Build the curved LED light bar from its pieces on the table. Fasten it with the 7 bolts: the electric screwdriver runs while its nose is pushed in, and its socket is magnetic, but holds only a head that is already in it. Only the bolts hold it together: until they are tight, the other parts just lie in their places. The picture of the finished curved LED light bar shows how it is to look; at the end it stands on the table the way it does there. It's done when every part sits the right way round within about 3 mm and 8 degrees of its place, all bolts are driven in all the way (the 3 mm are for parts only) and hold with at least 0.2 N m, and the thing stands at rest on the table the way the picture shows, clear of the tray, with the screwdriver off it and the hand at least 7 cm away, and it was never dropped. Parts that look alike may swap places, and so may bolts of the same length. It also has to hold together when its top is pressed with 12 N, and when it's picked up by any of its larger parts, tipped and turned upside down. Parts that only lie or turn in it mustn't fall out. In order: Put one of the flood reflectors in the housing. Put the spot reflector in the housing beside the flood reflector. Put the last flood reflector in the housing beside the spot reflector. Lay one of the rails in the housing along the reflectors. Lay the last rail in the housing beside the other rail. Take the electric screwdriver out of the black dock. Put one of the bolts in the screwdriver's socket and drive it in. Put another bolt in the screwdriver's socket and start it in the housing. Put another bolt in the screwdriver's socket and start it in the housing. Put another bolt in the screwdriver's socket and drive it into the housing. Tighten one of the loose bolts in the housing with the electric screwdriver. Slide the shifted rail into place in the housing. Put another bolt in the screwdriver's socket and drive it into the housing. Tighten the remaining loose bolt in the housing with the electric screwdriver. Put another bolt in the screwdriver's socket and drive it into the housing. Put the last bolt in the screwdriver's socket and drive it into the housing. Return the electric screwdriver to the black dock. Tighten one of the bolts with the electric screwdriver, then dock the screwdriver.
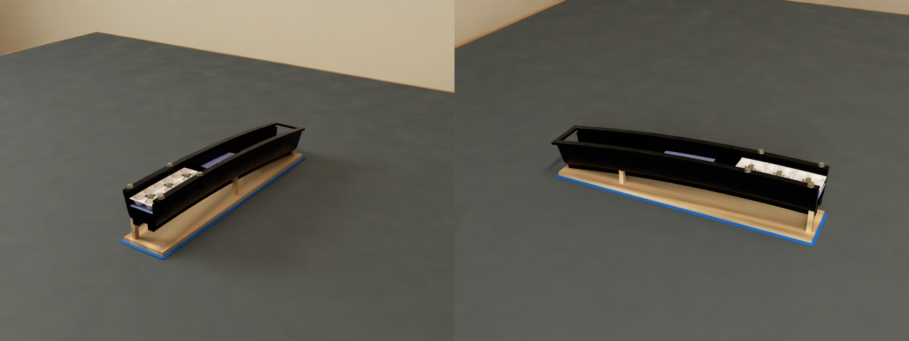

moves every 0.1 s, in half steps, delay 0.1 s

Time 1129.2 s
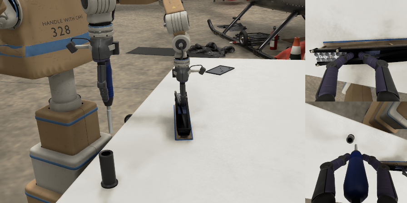C521 R465566459498600502505498600026t500478646i500521646e413481453 L522614558501600506494506400010t500514646i500487647e512514600

L497496503499498497500
hold
L497496503500500500500
hold
L495498502
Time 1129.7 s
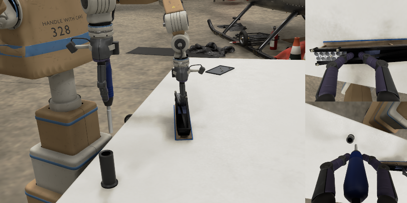C521 R465566459498600502505498600026t500478646i500521646e413481453 L521614558501600505495505400010t500514646i500487647e512514600

L495496502
hold
L495496502
L494496504t500501500
hold
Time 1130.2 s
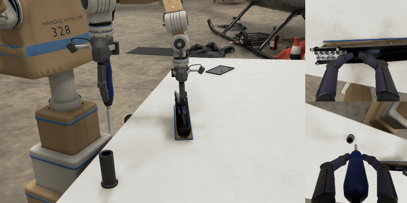C521 R465566459498600502505498600026t500478646i500521646e413481453 L521614558501600505495505400010t500513646i500487647e512514600

L499498502
L499500502
hold
hold
hold
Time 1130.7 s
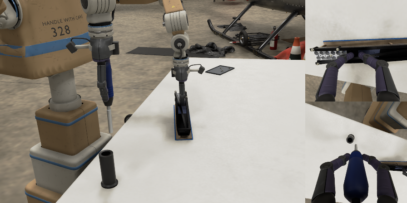C521 R465566459498600502505498600026t500478646i500521646e413481453 L521614558501600505495505400010t500514646i500487647e512514600

hold
hold
Lt500501501
hold
hold
